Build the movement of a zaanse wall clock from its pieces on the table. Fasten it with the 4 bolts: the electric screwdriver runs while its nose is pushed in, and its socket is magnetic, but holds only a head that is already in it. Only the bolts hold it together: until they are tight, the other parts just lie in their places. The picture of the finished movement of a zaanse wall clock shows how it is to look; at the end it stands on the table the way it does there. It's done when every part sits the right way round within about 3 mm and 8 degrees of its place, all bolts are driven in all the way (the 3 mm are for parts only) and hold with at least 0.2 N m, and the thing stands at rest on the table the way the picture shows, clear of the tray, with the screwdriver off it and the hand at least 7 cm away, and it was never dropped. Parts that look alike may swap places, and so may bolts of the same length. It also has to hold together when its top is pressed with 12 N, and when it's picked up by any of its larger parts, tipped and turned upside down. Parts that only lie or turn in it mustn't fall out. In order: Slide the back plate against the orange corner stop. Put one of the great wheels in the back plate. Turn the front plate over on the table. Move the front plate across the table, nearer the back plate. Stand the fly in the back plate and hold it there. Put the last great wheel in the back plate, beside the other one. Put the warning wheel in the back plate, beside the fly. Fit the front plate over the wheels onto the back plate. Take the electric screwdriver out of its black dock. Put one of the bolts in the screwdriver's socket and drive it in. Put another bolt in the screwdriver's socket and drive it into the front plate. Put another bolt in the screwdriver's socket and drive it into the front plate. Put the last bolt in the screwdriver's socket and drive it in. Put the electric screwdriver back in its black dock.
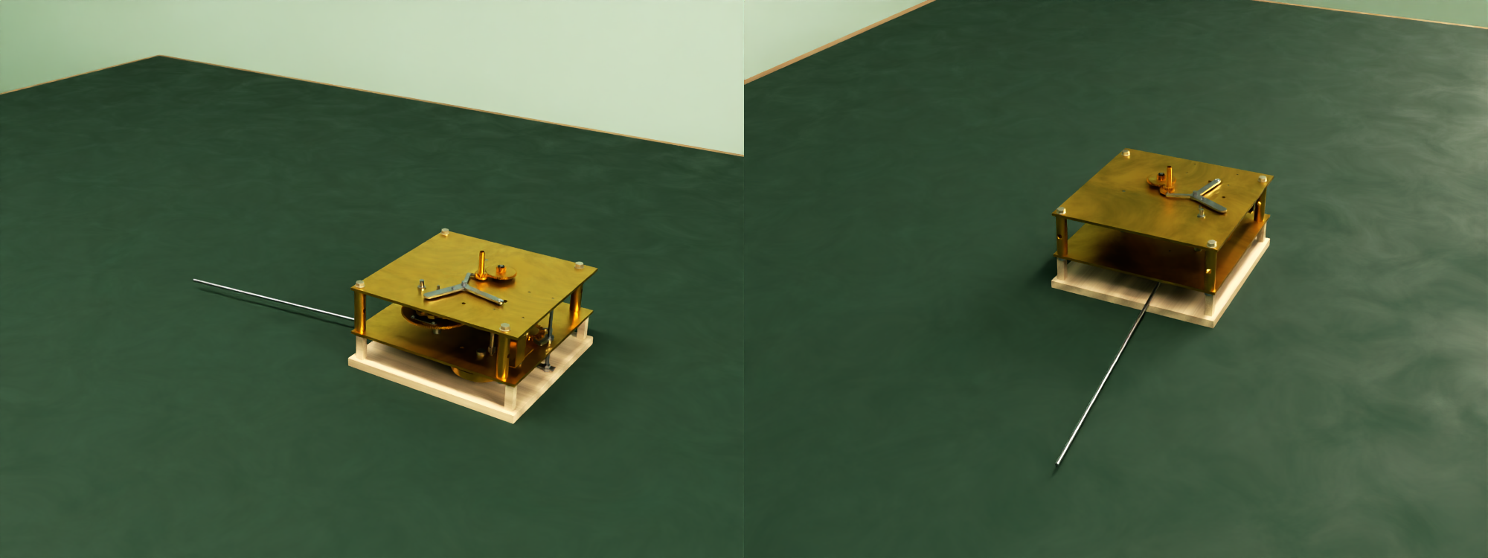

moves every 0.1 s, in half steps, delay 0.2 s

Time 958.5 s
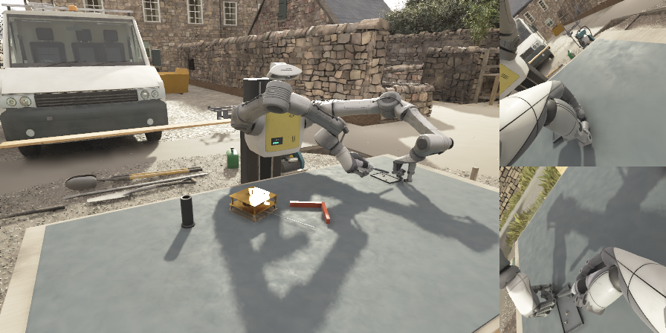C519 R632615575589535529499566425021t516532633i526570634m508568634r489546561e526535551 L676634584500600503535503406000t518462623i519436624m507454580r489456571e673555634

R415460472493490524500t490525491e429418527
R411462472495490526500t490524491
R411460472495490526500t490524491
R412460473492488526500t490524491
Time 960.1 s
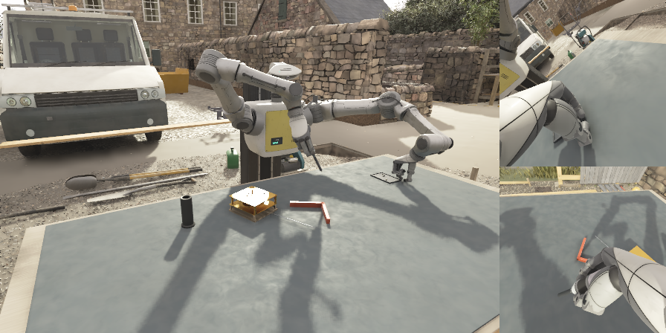C519 R561589551537588530483538409021t516532633i526570634m508568634r489546561e463507565 L676634584500600503535503406000t518462623i519436624m507454580r489456571e673555634

R409482470487490527500t490524491e451506523
R409482470485490526500t490524491
R411484472485490526500t490524491
R409486470485490526500t490524491e452512521
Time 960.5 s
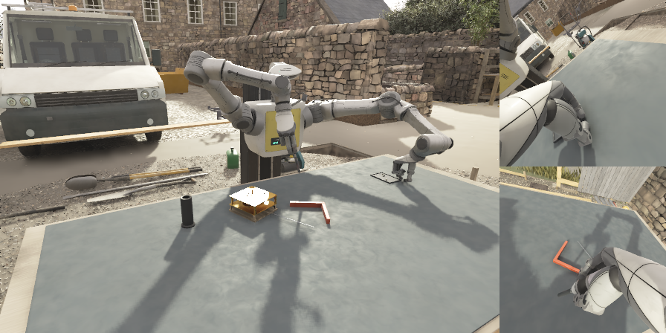C519 R541585544518596524484526405021t516532633i526570634m508568634r489546561e451509570 L676634584500600503535503406000t518462623i519436624m507454580r489456571e673555634

R411488472483490525500t490524491
R411488474483490525500t490524491e451530513
R411488474483490525500t490524491
R412490473483490525500t490524491
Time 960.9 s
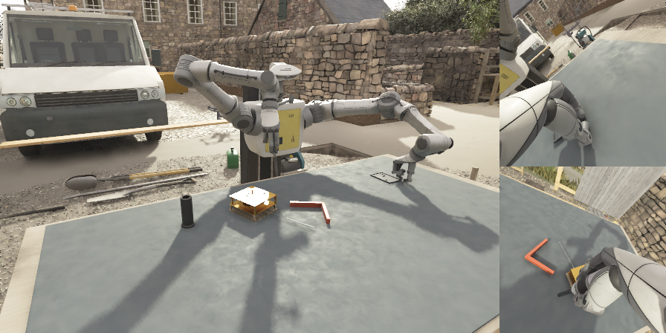C519 R522583537500599513489513402021t516532633i526570634m508568634r489546561e439512576 L676634584500600503535503406000t518462623i519436624m507454580r489456571e673555634

R431500480487492520500t490524491
R457512488494496513500t490524491
R479516496497498508500t490524491
R491512499t490524491
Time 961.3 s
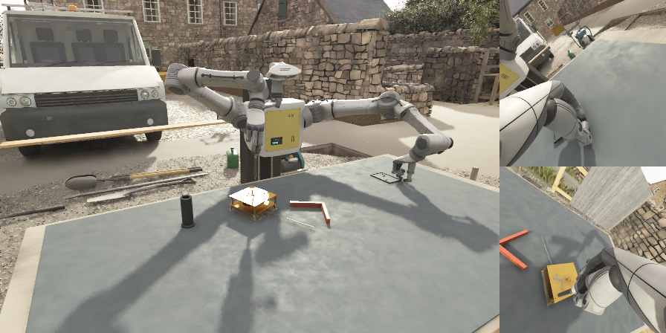C519 R505582532486599503494502400021t516532633i526570634m508568634r489546561e428520579 L676634584500600503535503406000t518462623i519436624m507454580r489456571e673555634

R499504502t490524491
Rt490524491
Rt490524491
Rt490524491 Li500501501
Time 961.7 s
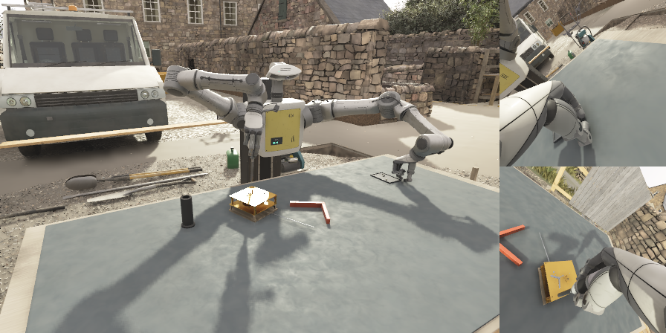C519 R504585531483599502494501400021t516532633i526570634m508568634r489546561e427522579 L676634584500600503535503406000t518462623i519436623m507454580r489456571e673555634

R499498502t490524491
Rt490524491
Rt490524491
Rt490524491 Li499500500
Rt490524491
Rt490524491
Rt490524491 Li500500499
Rt490524491i499490497
Rt490524491
Rt490524491
Rt490524491
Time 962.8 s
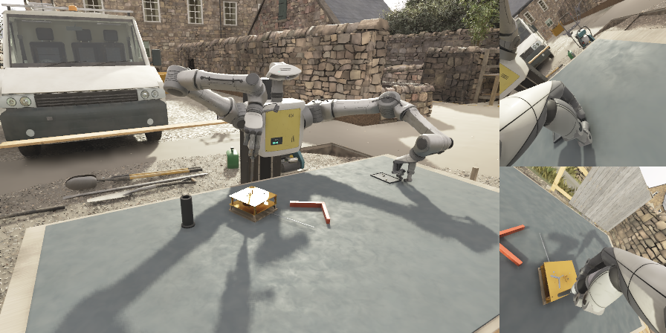C519 R504585531483599502494501400021t516532633i526570634m508568634r489546561e427522579 L676634584500600503535503406000t518462623i519437624m507453580r489456571e673555634

Rt490524491
Rt490524491
Rt490524491
Rt490524491
Rt490524491
Rt490524491
Rt490524491
Rt490524491 Li499499501
Rt490524491
Rt490524491
Rt490525491
Rt490525491
Rt490524491
Rt490524491
Rt490524491
Rt490524491
Rt490524491
Rt490524491
Rt490524491 Li499499500
Rt490525491
Rt490525491
Rt490524491
Rt490524491 Li499500500
Rt490524491
Rt490525491
Rt490525491
Rt490524491
Rt490524491
Rt490524491
Rt490525491
Rt490525491
Rt490525491
Rt490524491
Rt490524491
Rt490524491
Rt490525491
Rt490525491
Rt490525491
Rt490524491
Rt490524491
Rt490525491
Rt490525491
Rt490525490
Rt490525490
R501498503t490524490
R504506505t490524491
R506512506t490524491
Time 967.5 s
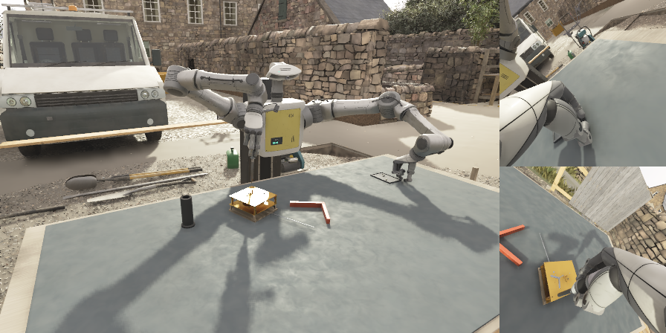C519 R504585531483599502494501400021t516532633i527570634m508568634r489546561e427522579 L676634584500600503535503406000t518462623i519437624m507453580r489456571e673555634

R505514503t490525491
R503514502t490525491
R501510503t490525491 Li499499501
R499506504t490525491
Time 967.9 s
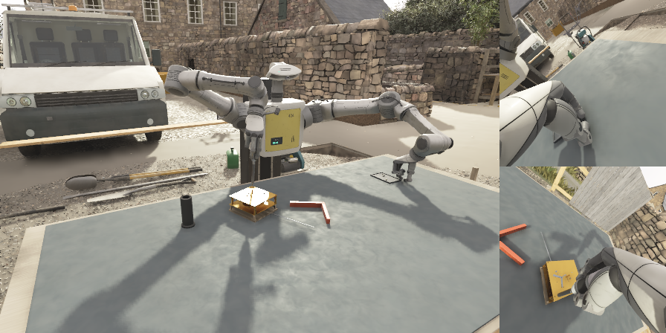C519 R505588531483599502494501400021t516532633i527570634m508568634r489546561e428521578 L676634584500600503535503406000t518462623i519437624m507453580r489456571e673555634

R498502503t490525491
R498500503t490525491
R499500502t490525490
Rt490524490
